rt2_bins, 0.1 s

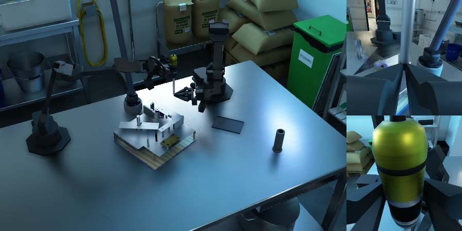R 194 161 330, -12 94 -32, 99 12 0, 34. L 200 164 165, -44 -89 -14, -90 44 0, 2. Camera 1635 -504 1308, -71 32 -63, 42 91 -1

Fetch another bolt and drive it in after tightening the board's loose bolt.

0 128 128 128 128 128 128 142 128 128 129 127 128 127 255
